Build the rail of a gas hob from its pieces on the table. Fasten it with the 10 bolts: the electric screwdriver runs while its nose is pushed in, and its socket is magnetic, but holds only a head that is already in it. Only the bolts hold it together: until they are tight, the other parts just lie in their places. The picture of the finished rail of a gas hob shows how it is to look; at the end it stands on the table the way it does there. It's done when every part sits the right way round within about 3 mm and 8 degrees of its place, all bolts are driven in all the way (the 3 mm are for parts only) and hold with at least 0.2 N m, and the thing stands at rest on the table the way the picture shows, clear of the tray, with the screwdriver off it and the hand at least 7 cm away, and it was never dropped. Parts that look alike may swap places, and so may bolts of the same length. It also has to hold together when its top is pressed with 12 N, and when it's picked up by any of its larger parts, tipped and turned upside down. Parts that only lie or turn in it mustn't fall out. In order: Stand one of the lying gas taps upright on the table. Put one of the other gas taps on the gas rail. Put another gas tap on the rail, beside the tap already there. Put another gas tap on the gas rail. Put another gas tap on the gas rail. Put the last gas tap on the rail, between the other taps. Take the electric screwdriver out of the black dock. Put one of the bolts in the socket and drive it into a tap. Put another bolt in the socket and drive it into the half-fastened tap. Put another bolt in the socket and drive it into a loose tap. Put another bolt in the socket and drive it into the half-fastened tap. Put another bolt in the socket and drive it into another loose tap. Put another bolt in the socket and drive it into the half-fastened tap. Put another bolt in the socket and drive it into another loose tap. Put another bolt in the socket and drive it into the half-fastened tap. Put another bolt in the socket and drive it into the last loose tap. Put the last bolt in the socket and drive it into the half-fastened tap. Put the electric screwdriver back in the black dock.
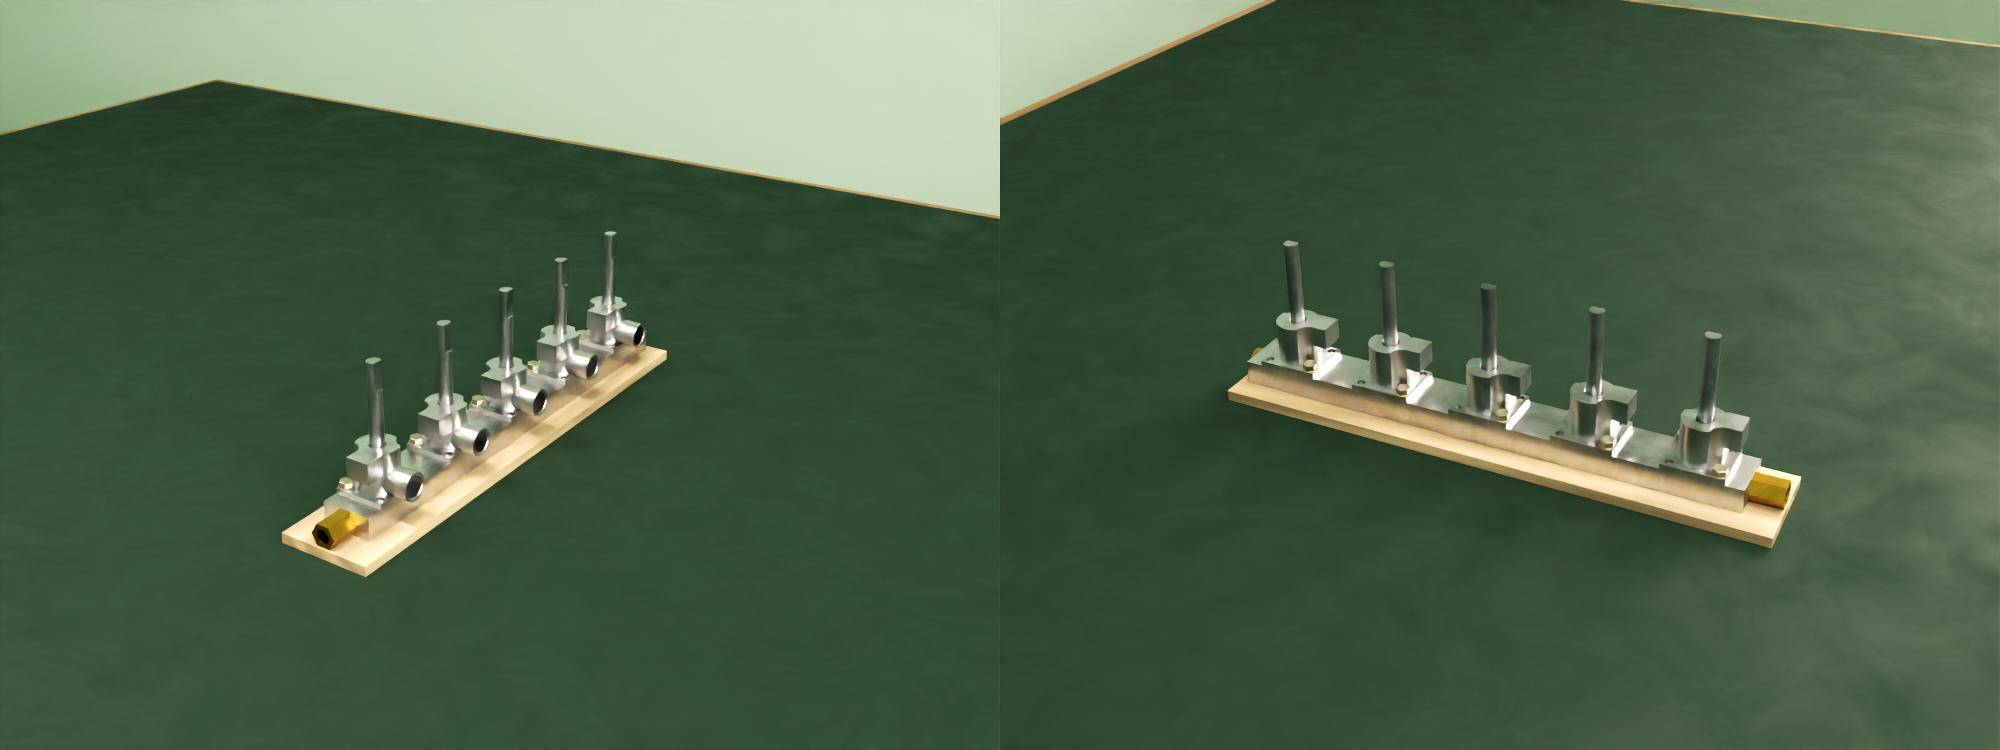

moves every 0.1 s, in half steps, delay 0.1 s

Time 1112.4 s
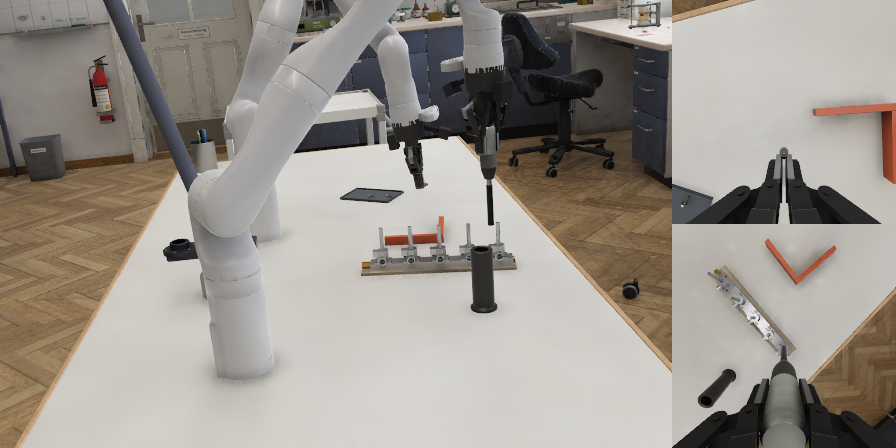C518 R566589635500600500574500567032e514506575 L540631715514599495469500405003e484488727

R492440510510500498500 L529492441493558488500
R489458512516502499500 L531490441491558488500
R487478517520502499500 L529492441490560490500
R487492519526502499500 L529496441488560491500
R483502525530502499500 L531496443488558493500
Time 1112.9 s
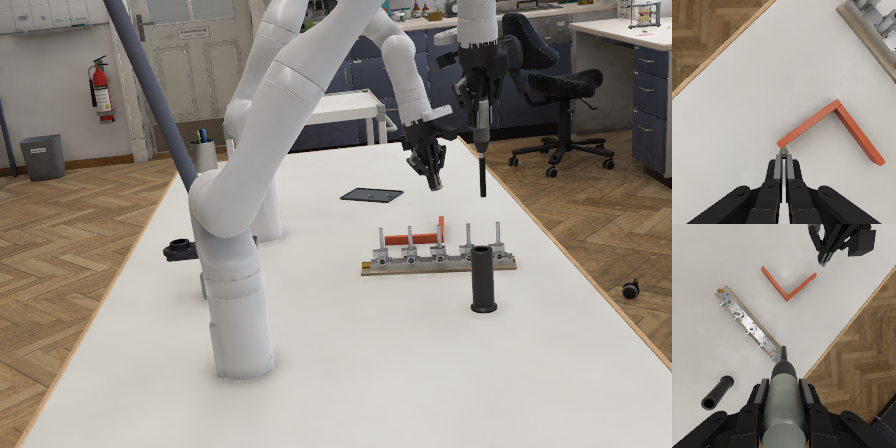C518 R563580639501599516575488565032e510500567 L548629699517596480424500435003e488493738

R483508525530502497500 L531496445486558493500
R483512525530500497500 L529496443486560493500
R483512525530498497500 L527496447486558495500
R485514523528498497500 L526494449486554497500
R487518525524498497500 L524496455488546499500e556570543
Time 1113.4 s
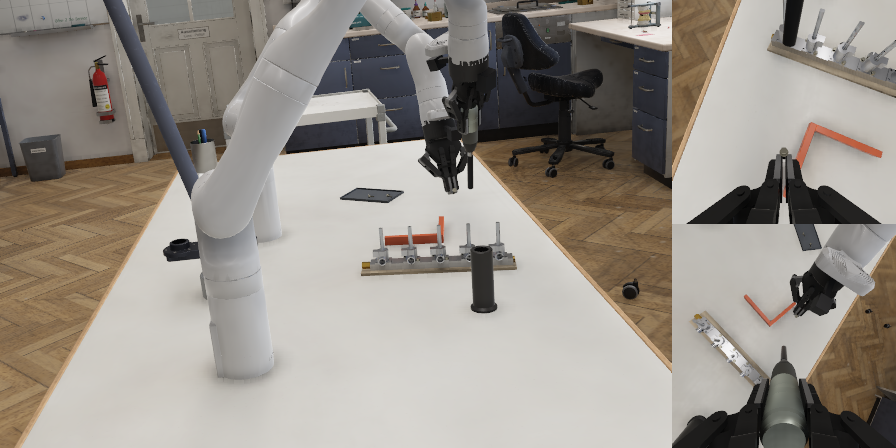C518 R559583646503591541574470560032e506495554 L556628685507592462401500483003e500507754

R489522524518500497500 L520498461490538502500
R493522520514500499500e502500490 L513498471494530502500
R495518516510498498500 L509500480496520500500
R500514510 L505500488496510500500
R500510508
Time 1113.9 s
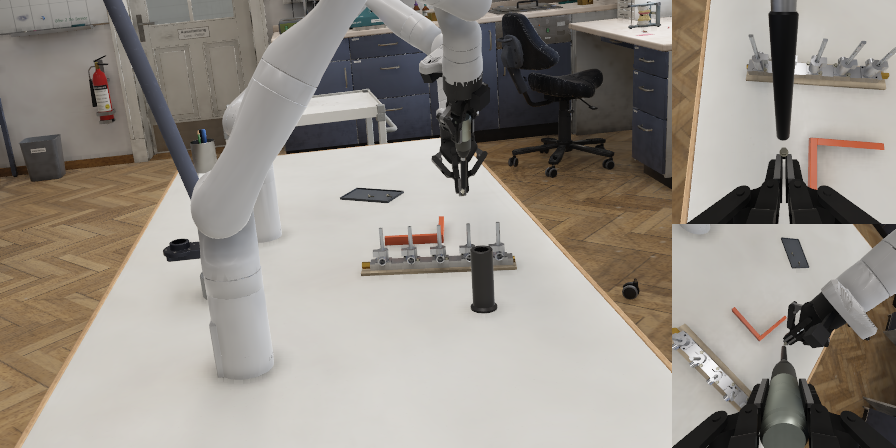C518 R557589651505586551573462557032e507496551 L559627678497590456400500507003e509518758

R500506504
hold
R500500500 L500498500
hold
hold
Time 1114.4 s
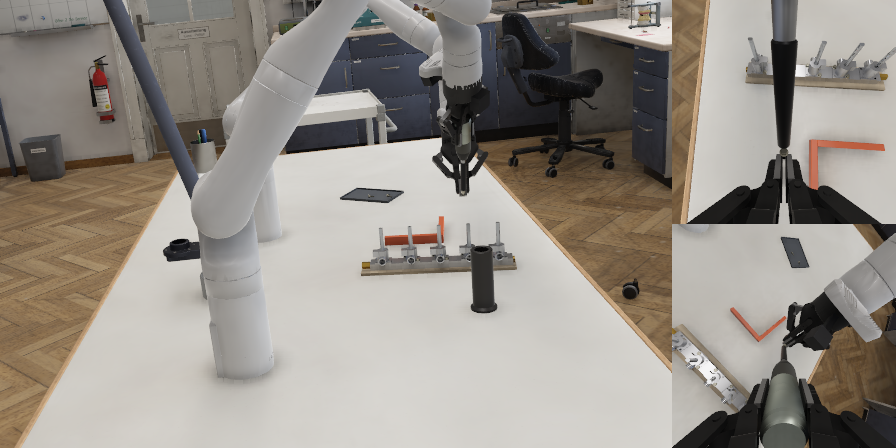C518 R557590651504586551573462557032e507496551 L559627678497590456400500507003e509518758

hold
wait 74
R502500504
R502500506
R502502506
R500502504
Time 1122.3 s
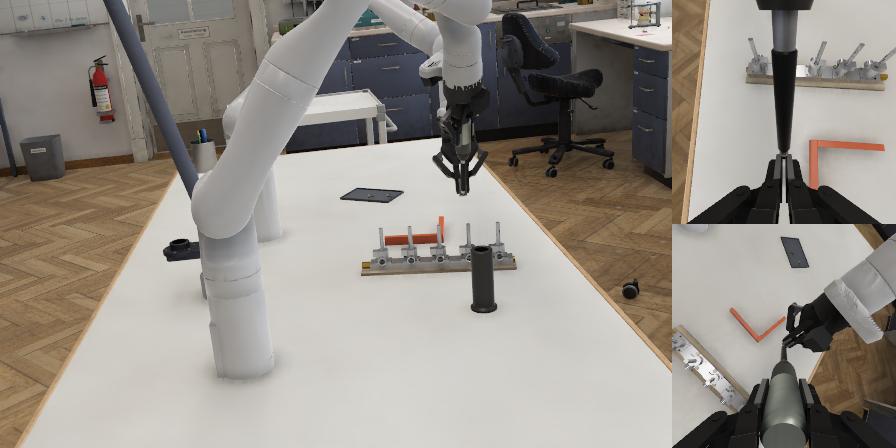C518 R557590652504586551573462557032e508496552 L559627678497590456400500507003e509518758

R500504504
R500504504
R500502504
R500500502
R498500500 L500500500
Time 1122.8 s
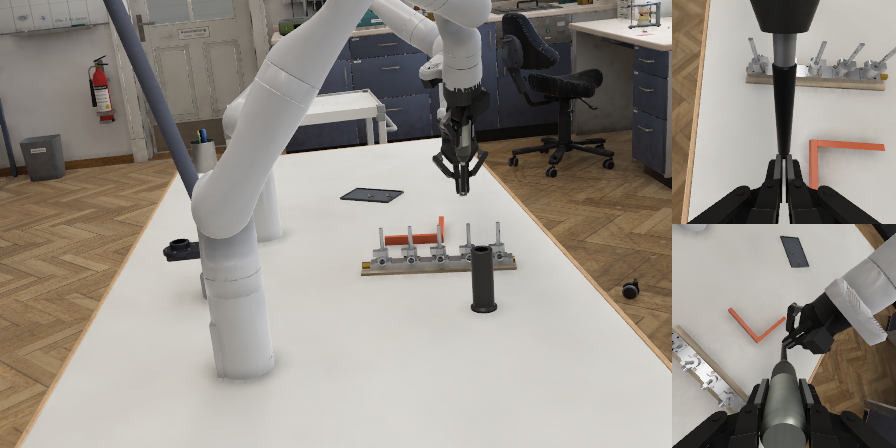C518 R557591653504586551573463557032e509497553 L559627678497590456400500507003e509518758

R498502498502500500500
R500502498
R504502498
R504500502
R502498504
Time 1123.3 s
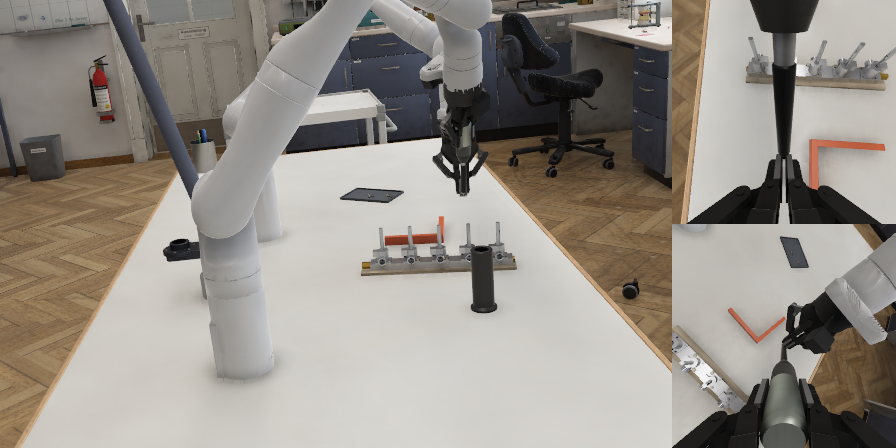C518 R557591653504586551573463557032e509497552 L559627678497590456400500507003e509518758

R498498506 L500498500
R496500504
hold
R500502498
hold
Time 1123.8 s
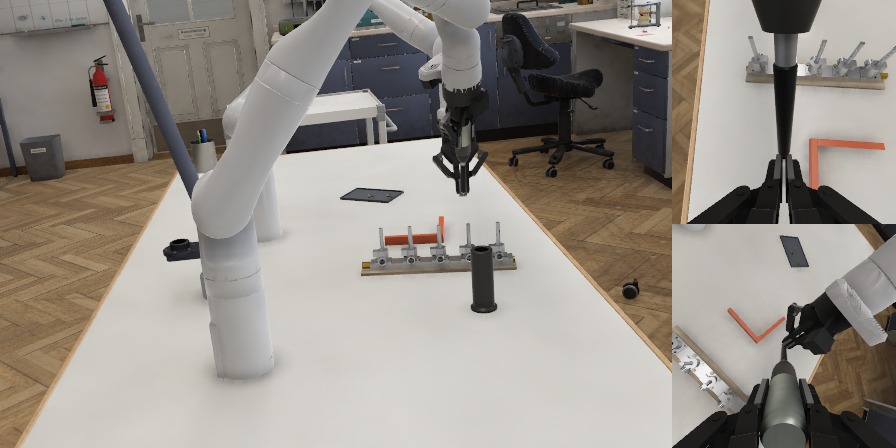C518 R557591653505586551573462557032e509497553 L559627678497590456400500507003e509518758

hold
hold
R500500502
Re512508491
hold
hold
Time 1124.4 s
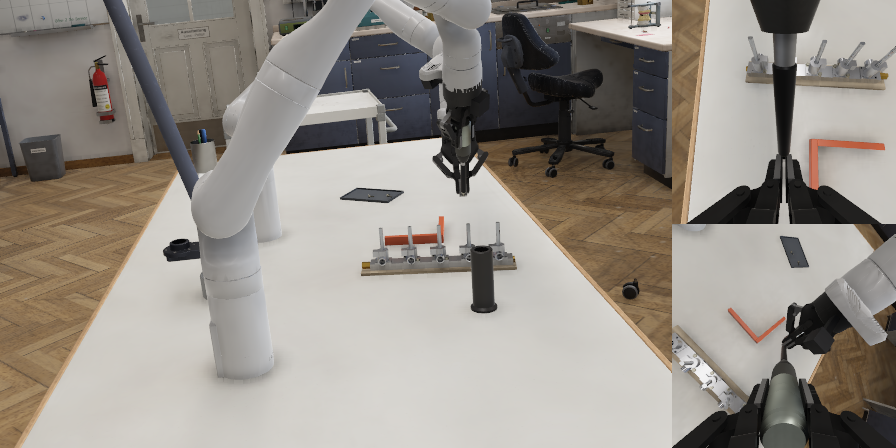C518 R557591653505586551573462557032e510498552 L559627678497590456400500507003e509518758

hold
hold
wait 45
R500502502
R502506502
R502508504
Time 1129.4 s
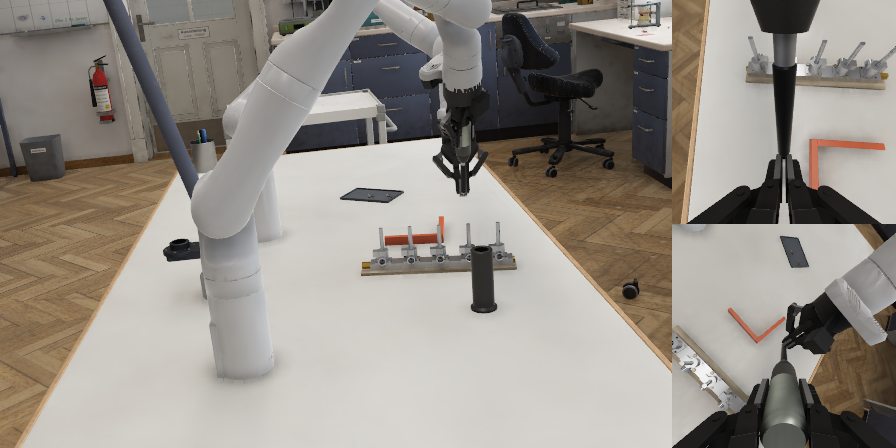C518 R557591653504586551573462557032e510498551 L559627678497590456400500507003e509518758

R500510506
R500510508
R500510506
R500510504
hold
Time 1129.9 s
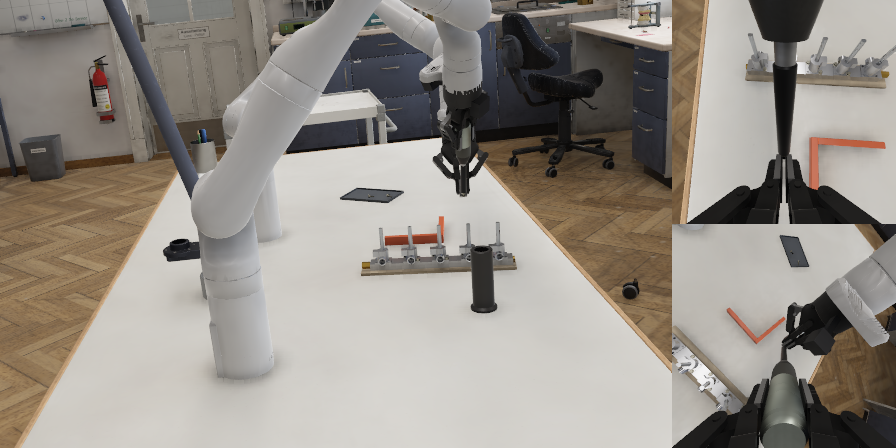C518 R557593654505586551573462557032e511498552 L559628678496590456400499507003e509518758

R502504502
R500500498
R500496496
hold
R500500500
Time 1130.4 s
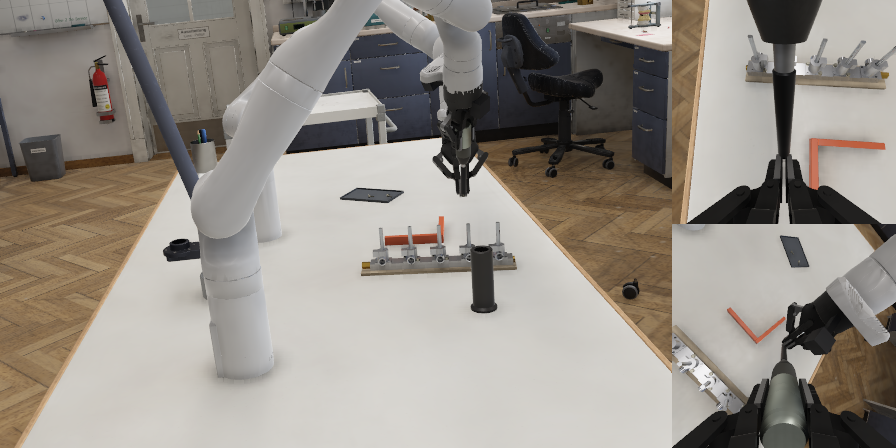C518 R557592653504586551573462557032e511498551 L559627678497590456400500507003e509518758

hold
hold
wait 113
L500500498500502500514
L500500498500502500508
hold
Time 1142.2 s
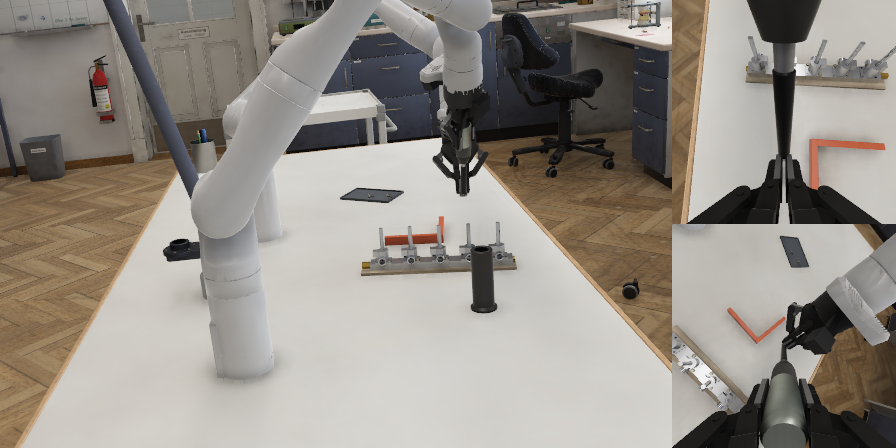C518 R557592653504586551573462557032e511498551 L559627678496590456400500508003e509518758

hold
L500500504
hold
hold
hold
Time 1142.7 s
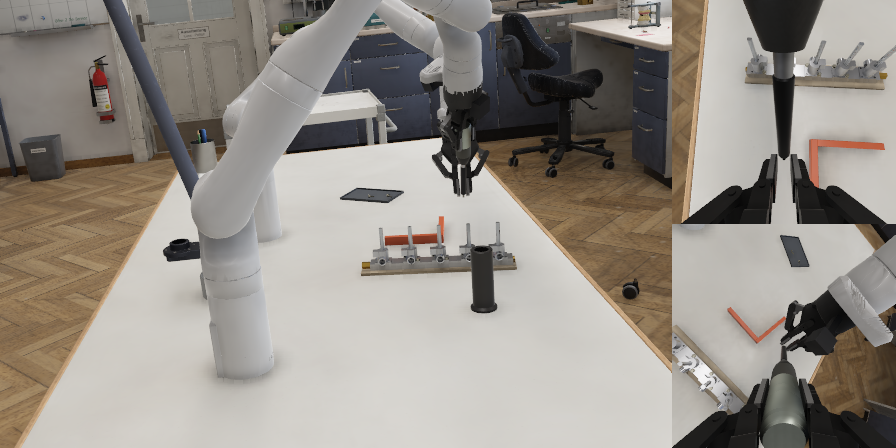C518 R557593653504586551573462557032e511498552 L559627678496590456400500508014e509518758

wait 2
R500496500
R502492498 L500494502
R502486494 L500488506500498500500
R503480486498500500500 L501480512500496500500
R503478482496500502500 L501480516502492500500
R509474476492502502500 L505480524502484500500
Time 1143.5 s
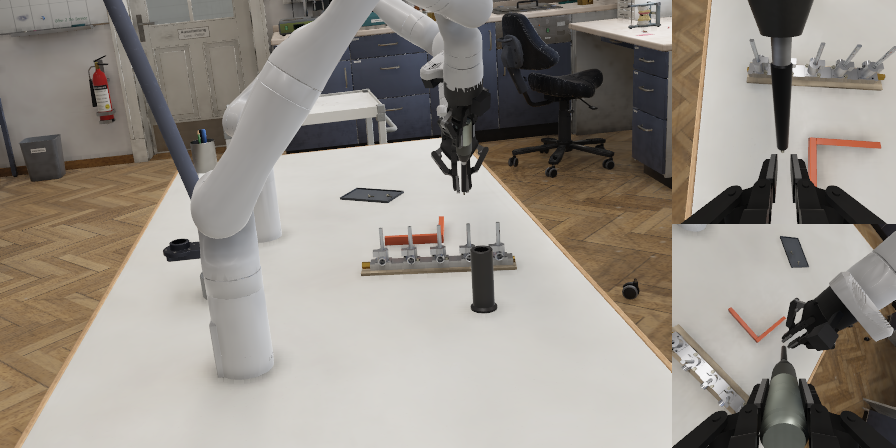C518 R558590651504586550573463557032e509497551 L559624679497590456400500506014e506515758

R513476471486502501500 L502482532502474500500
R518474467480502501500 L504488540504464500500
R522480461476502503500 L500492540506456500495
R528482459472500505500 L500500548506448502500
R530488457470500505500 L498504548506442502500
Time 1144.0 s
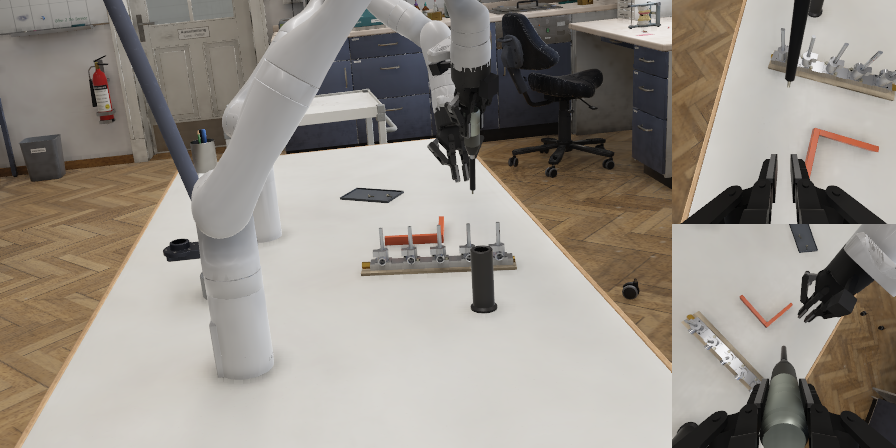C518 R562584642503593536575474561032e509498557 L560621689510592461403500475010e495505756

R530488455470500503500 L498508548508440502500
R528492455470500501500 L498508544508442502500
R528498459470498501500 L496510548506442504500
R524510467474498503500 L494508548506442504500
R519524473480498501500 L494508546506442504500
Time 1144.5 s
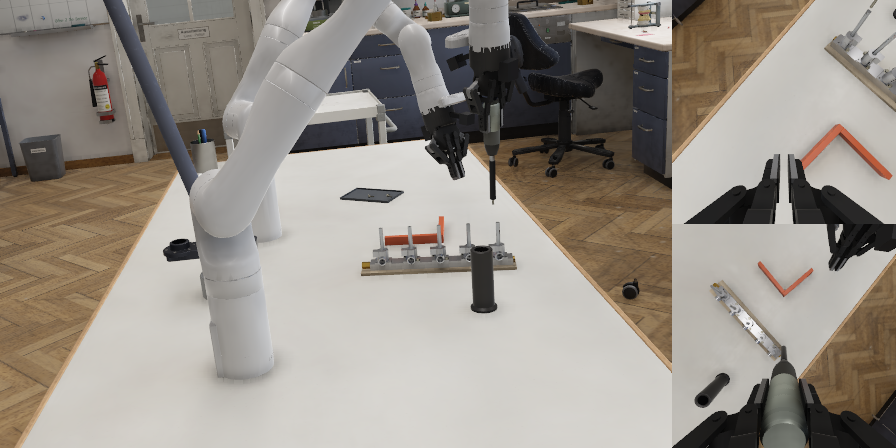C518 R570582631501600510575493566032e515504568 L559623701523594475430499429008e487494742

R513536479486498501500 L494508542506444504500
R509548488490498500500 L492508542506444506500
R504554492494500500500 L490504538504444506500
R500554498 L486508539504444506500
R500546500 L486510539504444506500
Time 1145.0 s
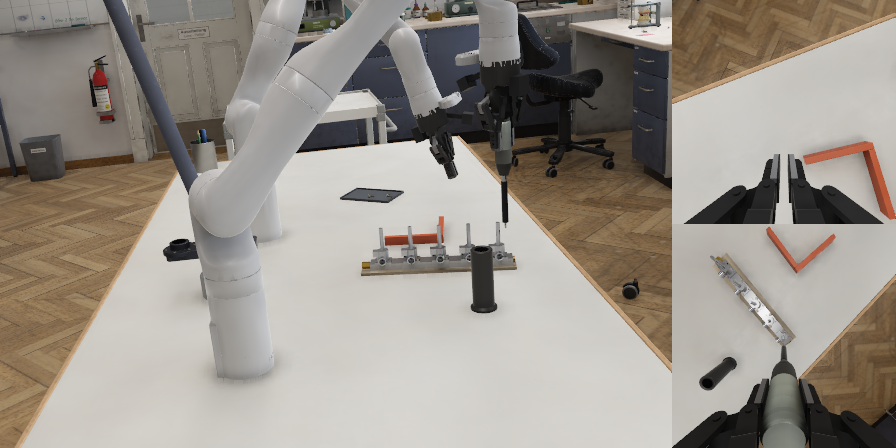C518 R572593627500600500574500567032e518508571 L557626712527596492475498403008e485489728

R500532500 L488510539504444508500
R500526500 L486508539502442508500
R500514500 L486510539500442508500
R500508500 L486510539500442508500
L488510539500442508500
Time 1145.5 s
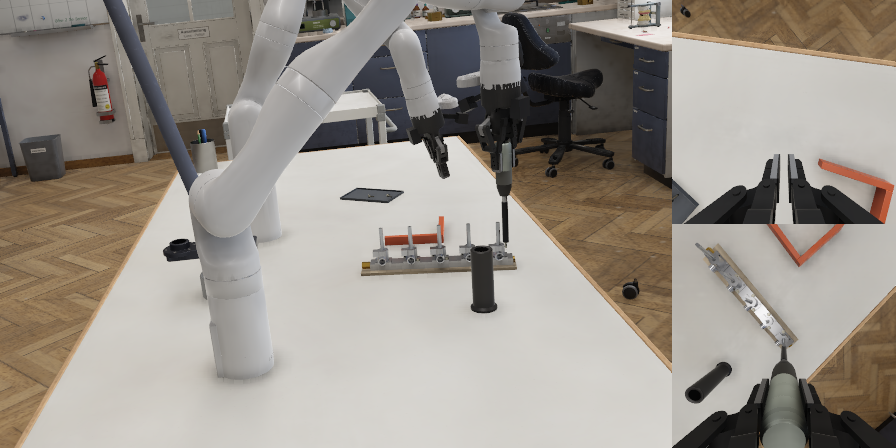C518 R572601628500600500574500567032e519509571 L553628723521598505528498404008e487489718

L486508539500442508500
L482508537498442506500
L480508535496442506500
L480508535496440506500
L478510535496440506500
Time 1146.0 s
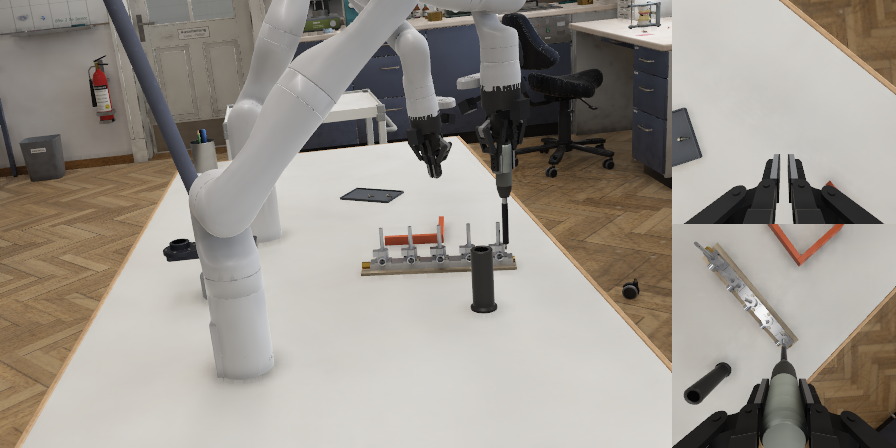C518 R572601627500600500574500567032e519509571 L549630733511599510574499432008e492491714

L476510533494442504500
L476508535494442504500
L476508535494442504500
L474510533494442504500
L472510535492442502500
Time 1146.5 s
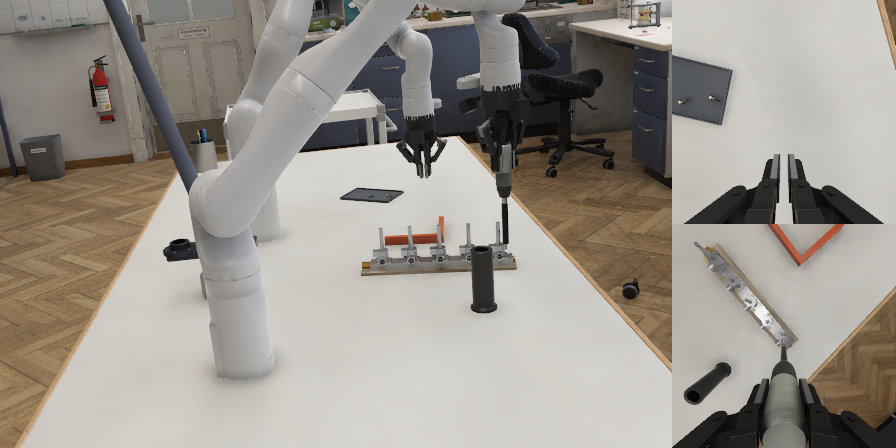C518 R572601627500600500574500567032e519509571 L543633742502600508598499481008e495493715

L470508535492442500500
L468508533492442500500
L471506531494442500500e499500522
L471508531494440498500
L471510529492440498500
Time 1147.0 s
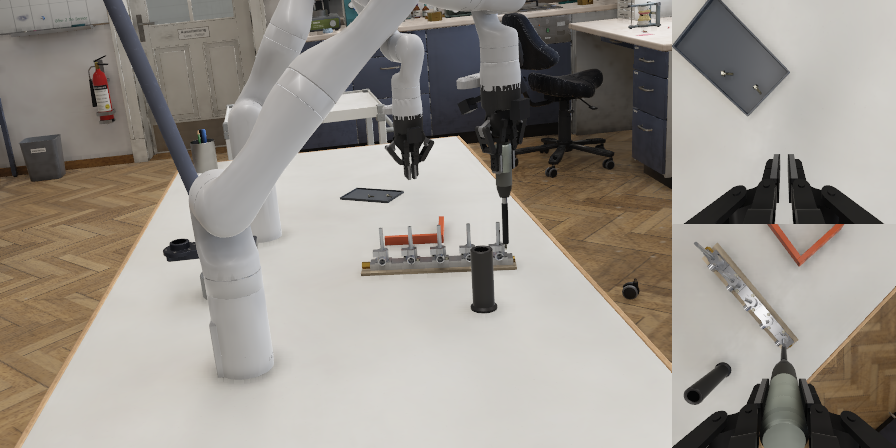C518 R572601627500600500574500567032e519509571 L535635751500600502594500534008e496493720

L471508529492442496500
L471506531494442496500
L467508530496442496500
L467510528496442494500
L463510526496442494500
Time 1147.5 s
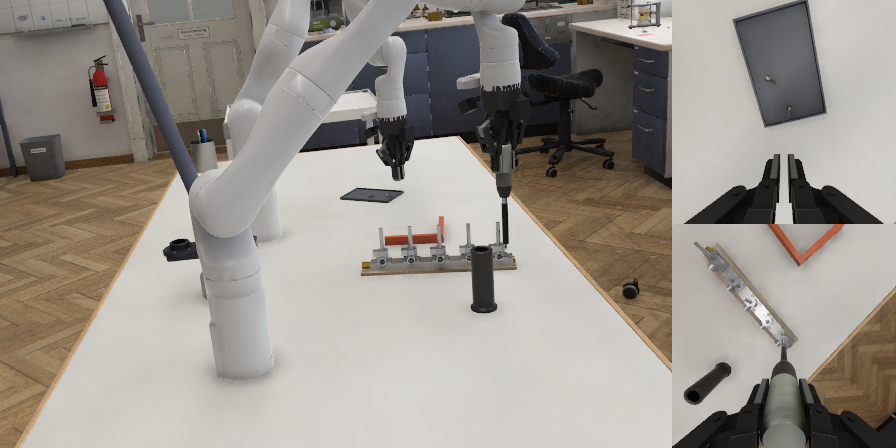C518 R572601627500600500574500567032e519509571 L527637759504600497562500578008e494493725

L463506528496442494500
L465508526496442494500
L467508528498442492500
L467508526498446492500
L469506523500450494500
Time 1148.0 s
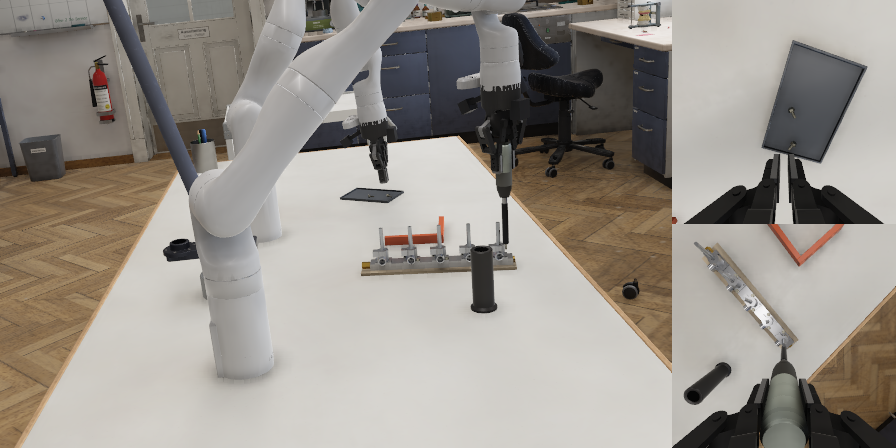C518 R572601627500600500574500567032e519509571 L517639766512599499513500599008e491492730

L475506517500458496500
L481504515500468496500
L487502511500478496500
L492502506500486498500
hold
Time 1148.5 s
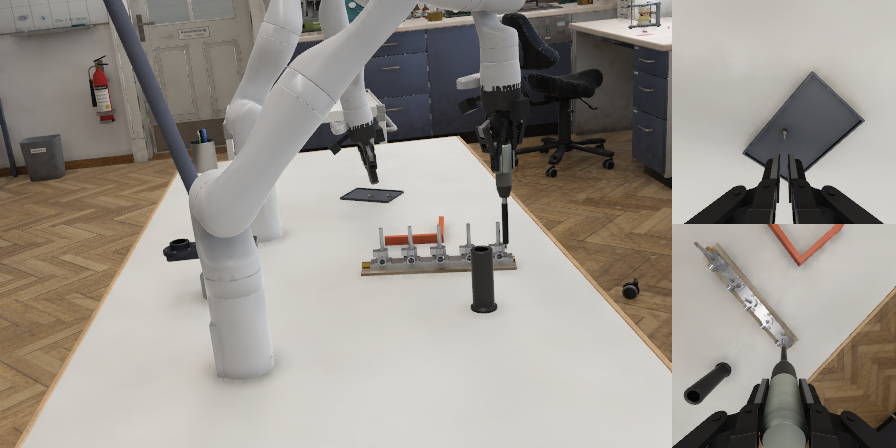C518 R572601628500600500574500567032e519509571 L512641770516599503482500598008e489492733

hold
L500500500
hold
hold
hold
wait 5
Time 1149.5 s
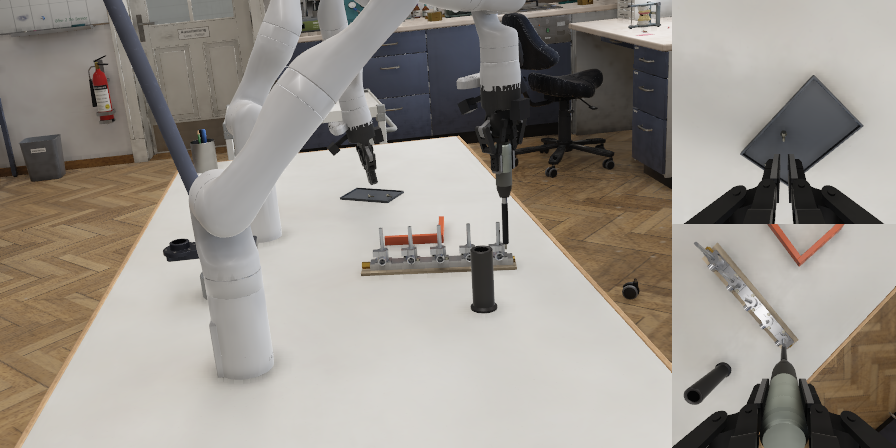C518 R572601627500600500574500567032e519509571 L512641770516599503481500598008e489492732

hold
hold
hold
hold
hold
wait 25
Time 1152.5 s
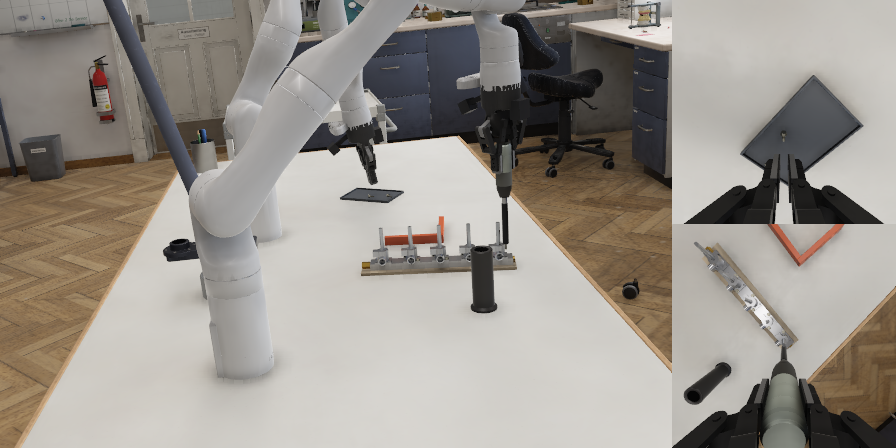C518 R572601627500600500574500567032e519509571 L512641770516599503481500598008e489492732

hold
hold
hold
hold
hold
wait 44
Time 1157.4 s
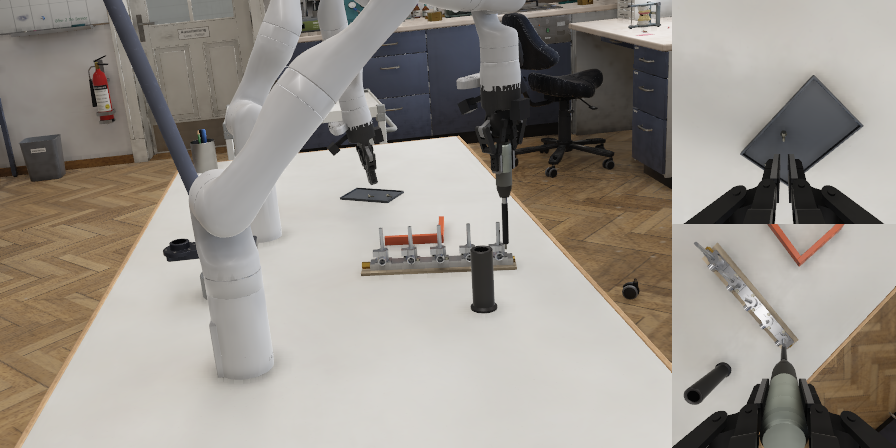C518 R572601627500600500574500567032e519509571 L512641770516599503481500598008e489492732

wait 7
R500504500 L500506500
R498510500 L502516500
R498514500 L500530500500498500500
R500512500 L500536500
R502506500 L500534500
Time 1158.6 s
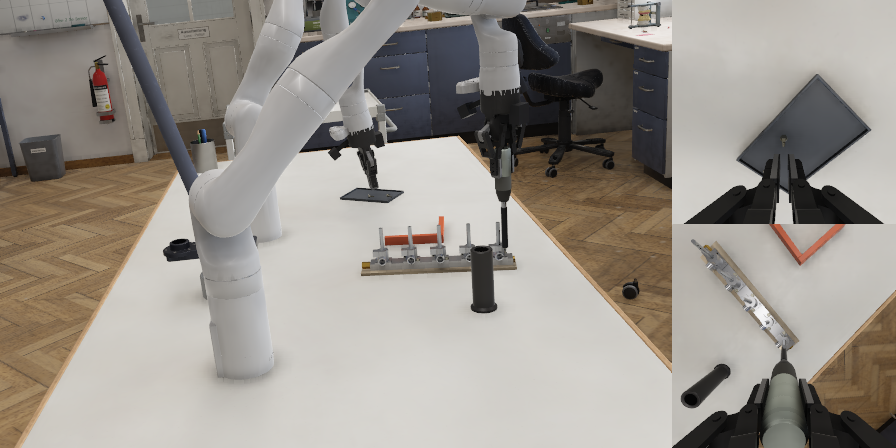C518 R572604628500600500574500567032e520510571 L512646770515599503480500598008e492495738

R500506500 L500526498
L500516500
R498502500 L500508500500500500492
R500500500 L500502502
R500500500
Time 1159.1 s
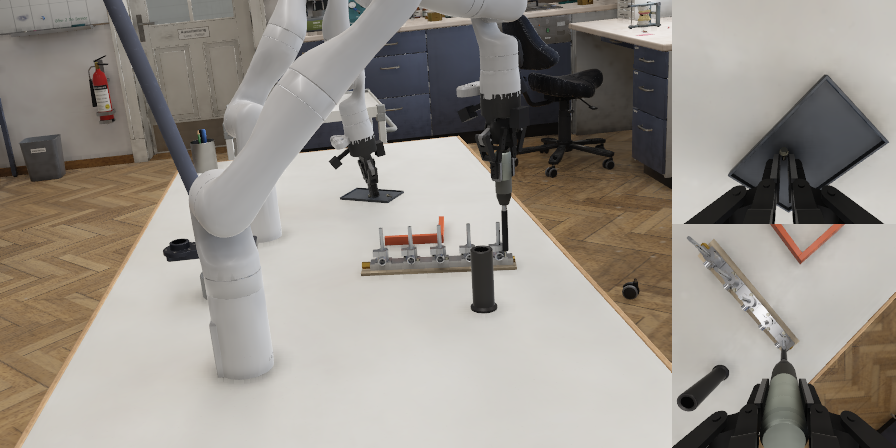C518 R572605628500600500574500567032e520510571 L512650770515599503480500598008e493497742

R500500500 L498498500
R500502500 L500502500
R500504500
L500502500
hold
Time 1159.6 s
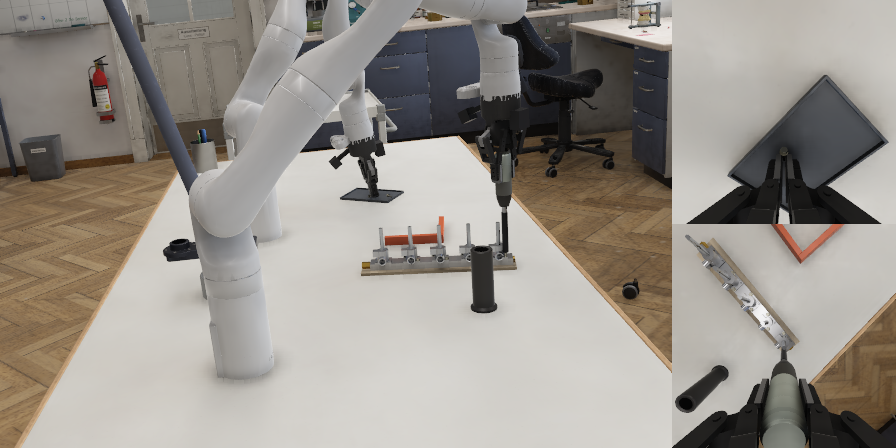C518 R572606627500600500574500567032e520510571 L512650770515599504480500598003e493497742

R500498500
L500494500
L500484500
L502466500
L500458500
L500462500
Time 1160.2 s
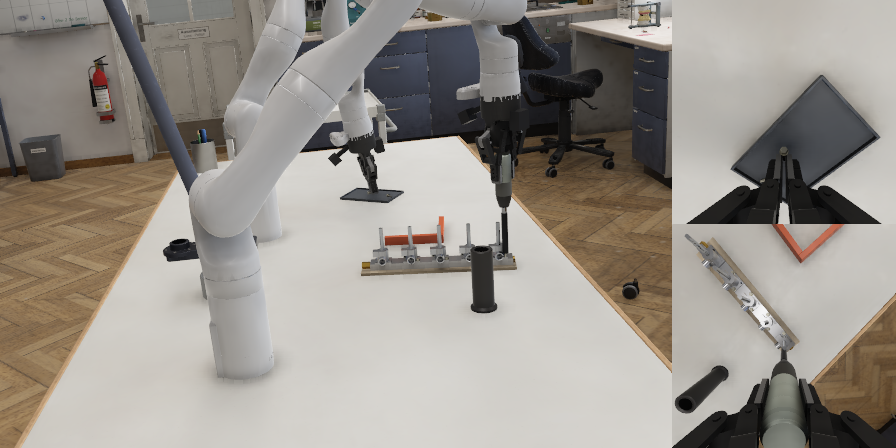C518 R572606627500600500574500567032e520510571 L512645770516599504480500598003e491493735

L500474500
L500486500
hold
L500500500
hold
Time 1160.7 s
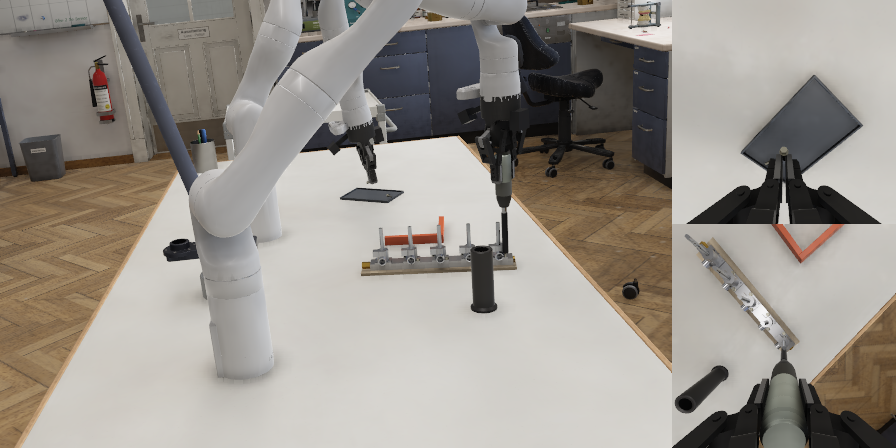C518 R572606627500600500574500567032e520510571 L512640770515599503480500598003e489492732

Le515504487
hold
hold
hold
hold
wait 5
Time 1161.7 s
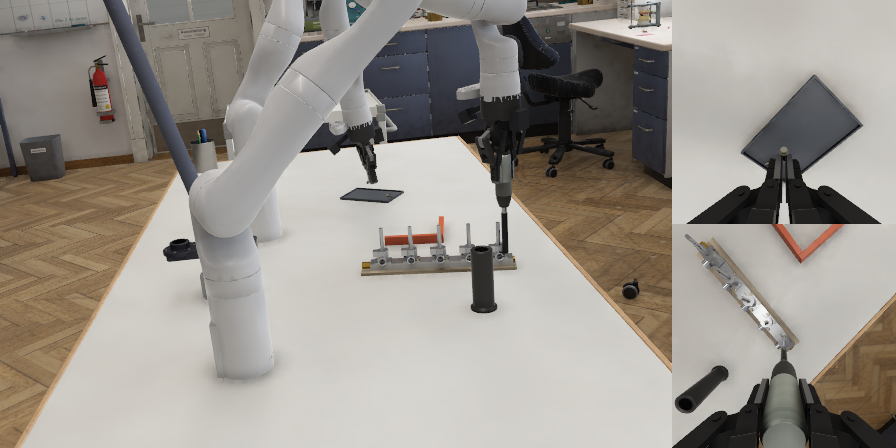C518 R572606627500600500574500567032e520510571 L512640770515599504480500598003e491492730

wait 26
R500500500
R500506500
R500510500
R500514500
R500516500
hold
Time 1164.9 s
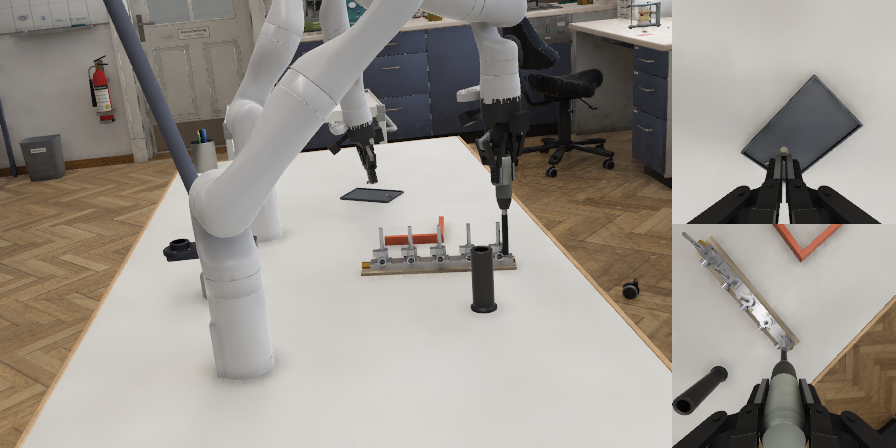C518 R572607628500600500574500567032e520510571 L512640770515599504480500598003e491492730

R500514500
hold
R500514500
hold
R500516498
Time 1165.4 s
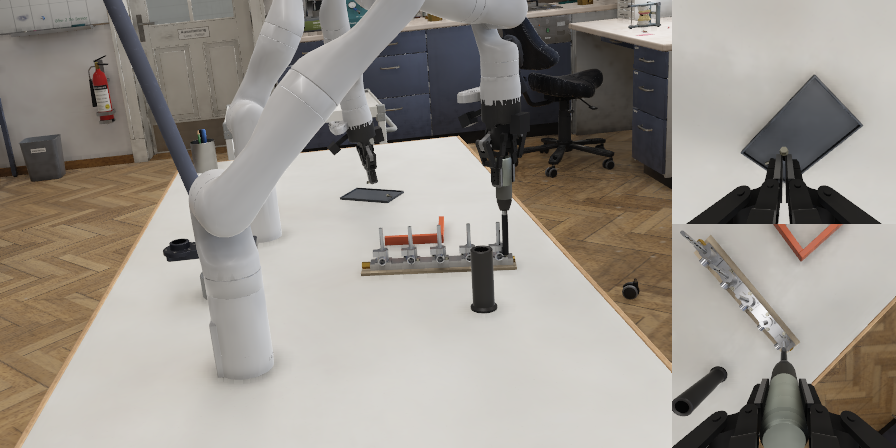C518 R572608628500600499574500567032e521511571 L512640770515599504480500598003e491492730

hold
R500516498
hold
hold
hold
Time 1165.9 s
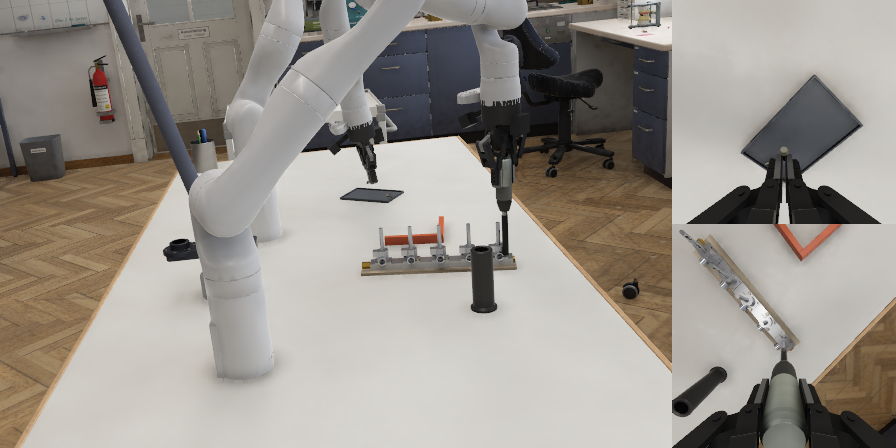C518 R572608628500600499574500567032e521511572 L512640770515599504480500598003e491492730

R500516498
hold
hold
R498516500
hold
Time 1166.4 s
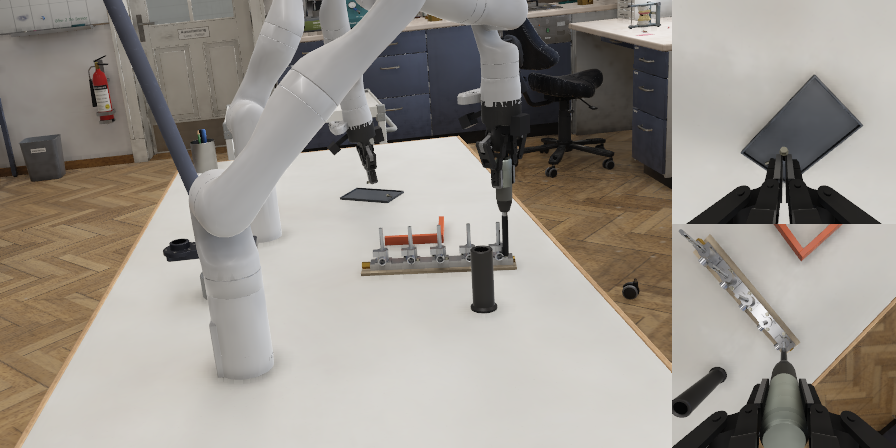C518 R572609628500600499574500567032e521511571 L512640770515599504480500598003e491492730

hold
R500516500
hold
hold
R498518498
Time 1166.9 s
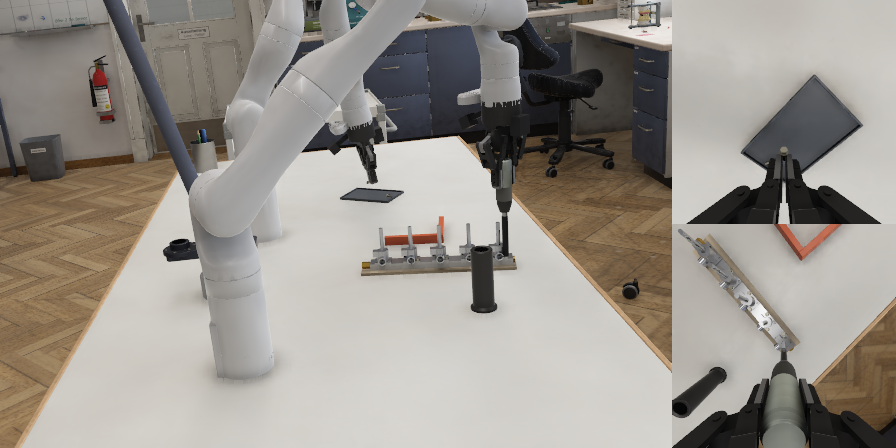C518 R572609628500600499574500567032e521511571 L512640770515599504480500598003e491492730

hold
hold
hold
hold
hold
